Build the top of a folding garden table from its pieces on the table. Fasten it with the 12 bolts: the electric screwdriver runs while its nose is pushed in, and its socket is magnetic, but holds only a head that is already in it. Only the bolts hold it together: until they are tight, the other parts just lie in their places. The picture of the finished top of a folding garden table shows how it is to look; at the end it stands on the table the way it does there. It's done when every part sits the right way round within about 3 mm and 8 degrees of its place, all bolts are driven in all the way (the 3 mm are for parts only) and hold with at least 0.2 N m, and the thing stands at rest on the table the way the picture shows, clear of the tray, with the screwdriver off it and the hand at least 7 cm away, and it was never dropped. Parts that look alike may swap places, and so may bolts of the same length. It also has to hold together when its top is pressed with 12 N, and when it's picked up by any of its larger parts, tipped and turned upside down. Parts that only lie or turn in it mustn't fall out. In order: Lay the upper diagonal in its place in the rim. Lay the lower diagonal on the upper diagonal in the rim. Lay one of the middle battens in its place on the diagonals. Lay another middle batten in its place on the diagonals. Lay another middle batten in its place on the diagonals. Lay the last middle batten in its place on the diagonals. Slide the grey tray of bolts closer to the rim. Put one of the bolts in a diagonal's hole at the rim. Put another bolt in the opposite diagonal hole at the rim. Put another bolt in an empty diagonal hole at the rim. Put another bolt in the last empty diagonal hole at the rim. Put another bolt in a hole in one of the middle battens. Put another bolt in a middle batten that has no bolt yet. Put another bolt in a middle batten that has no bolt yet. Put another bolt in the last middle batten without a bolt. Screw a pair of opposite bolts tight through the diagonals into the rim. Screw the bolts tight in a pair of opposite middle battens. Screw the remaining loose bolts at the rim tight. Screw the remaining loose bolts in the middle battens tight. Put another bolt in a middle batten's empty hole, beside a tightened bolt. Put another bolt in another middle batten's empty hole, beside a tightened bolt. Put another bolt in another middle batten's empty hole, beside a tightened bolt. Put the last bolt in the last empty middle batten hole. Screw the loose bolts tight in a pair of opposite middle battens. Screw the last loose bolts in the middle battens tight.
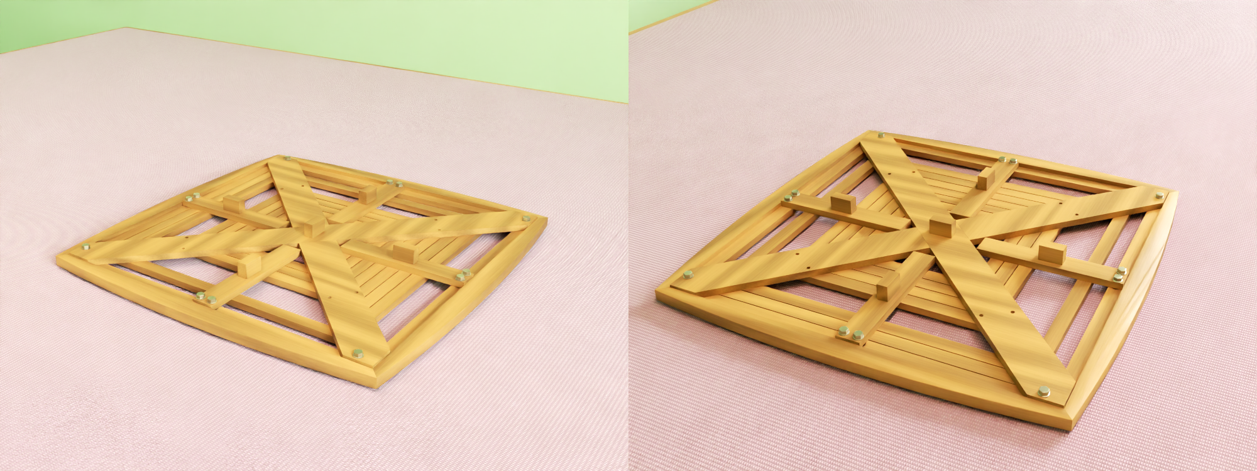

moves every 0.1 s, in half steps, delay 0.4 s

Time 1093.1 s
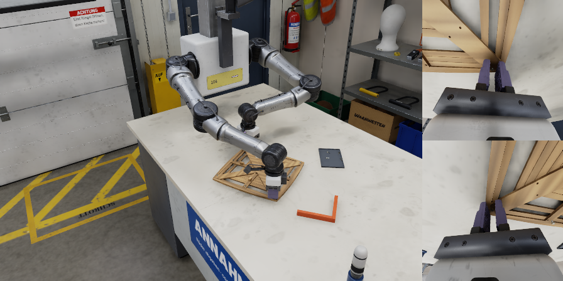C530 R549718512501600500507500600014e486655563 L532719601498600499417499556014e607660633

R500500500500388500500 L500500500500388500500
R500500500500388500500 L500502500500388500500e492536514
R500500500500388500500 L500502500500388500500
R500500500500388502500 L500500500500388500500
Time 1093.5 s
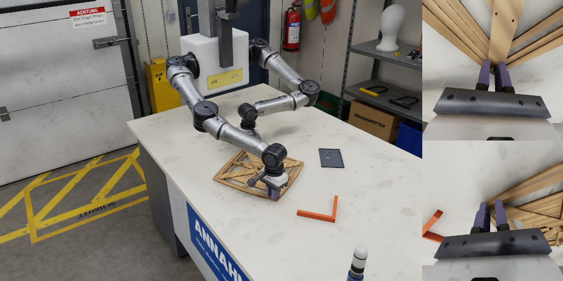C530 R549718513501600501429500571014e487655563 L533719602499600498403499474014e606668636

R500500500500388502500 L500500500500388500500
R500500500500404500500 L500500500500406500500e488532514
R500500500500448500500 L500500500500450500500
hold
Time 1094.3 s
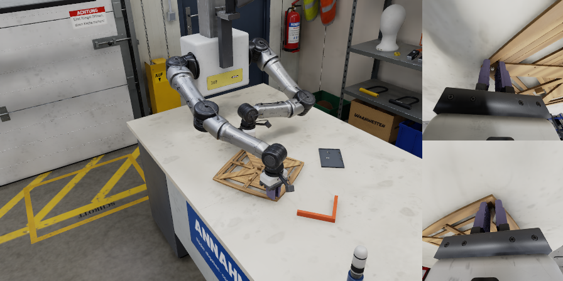C530 R547718512499600501419500442014e487654563 L533719603501600500510499400014e603683643

hold
hold
hold
hold
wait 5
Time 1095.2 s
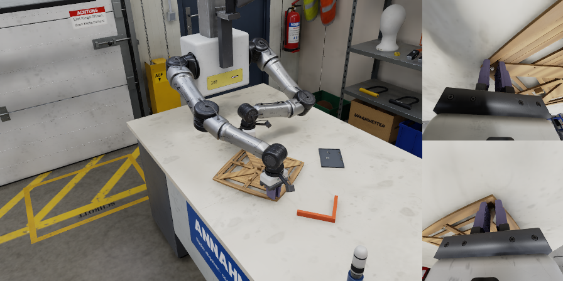C530 R548718512499600501419500442014e487654563 L533719603501600500510499400014e602683643

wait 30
R498500500500500500492 L500502502498502500492
hold
R500502500
hold
R500500500
hold
hold
hold
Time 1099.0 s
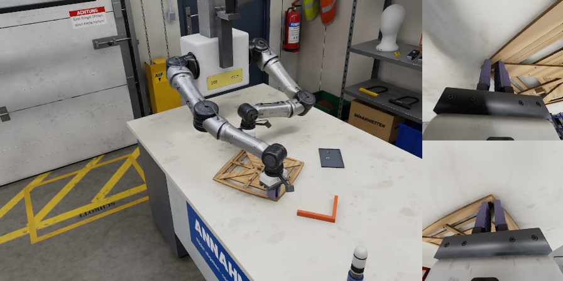C530 R547718512499600501419500442007e487654563 L533719603501600499509499400007e603683643

R500500500500508500500 L502500500500506498500
R500502500500548500500 L500500500500546498500
R500502500500590500500 L500502500500590500500
R500502500500608500500 L500502500500610500500e516458482
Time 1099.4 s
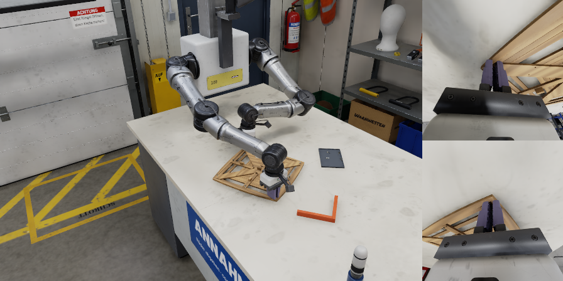C530 R547718512499600501419500442006e487654563 L533719603501600499509499400006e603683643

R500502500500612500500 L500502500500612500500
R500502500500614500500 L500502500502612500500
R500502500500612500500 L500502500502612500500
R500502500500612500500 L500500498500612500500e508458484
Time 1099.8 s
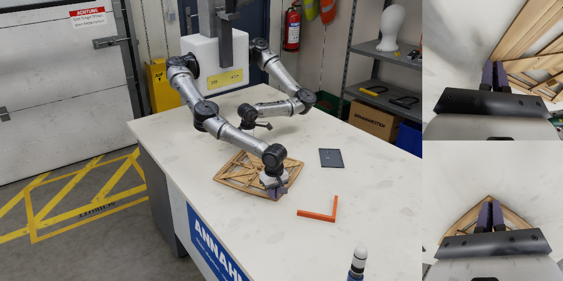C530 R548718513500600501403500474006e487654563 L533719603501600498474499403006e604679641

R500502500498612500500 L500500498500612500500
R500502500498612500500 L500500498500612500500
R500502500500612498500 L500500498498612500500
R498502500500614498500 L500500498498614500500e502462484
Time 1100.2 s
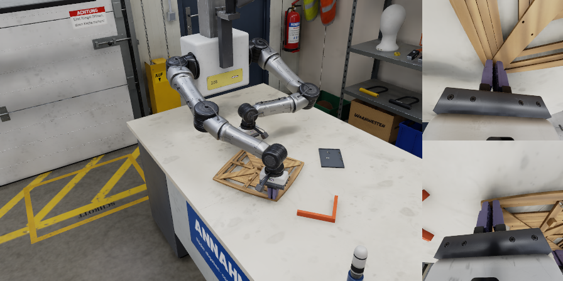C530 R548718513500600501417500556006e487655563 L533719602500600499410499457006e606671637

R498502500500612500500 L500500498500612500500
R498502500500612500500 L500500498500612500500
R500502500500612500500 L498500500500612500500
R500502500500612500500 L498500500498612500500e496466488
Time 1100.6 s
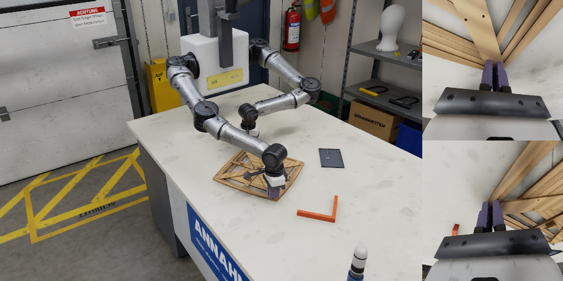C530 R549718512501600500488500599006e487655563 L533719602498600500408499540006e607663634

R500502500500612500500 L498500500498614500500
R500502500500612500500 L500500500500614500500
R500502500500614500500 L500500500500612500500
R500502500500614500500 L500500500500612500500
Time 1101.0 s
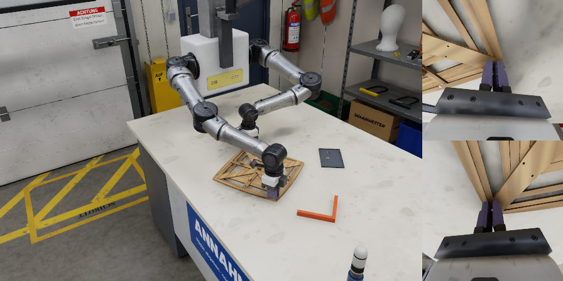C530 R549718511501600499575500566006e487655563 L532719602499600501480498598006e607653631

R498502500500612500500 L500502500500612500500
R498502500500612500500 L500502500500612500500e492470488
R500502500500612500500 L500500500500612500500
R500502500500612500500 L500500500500612500500
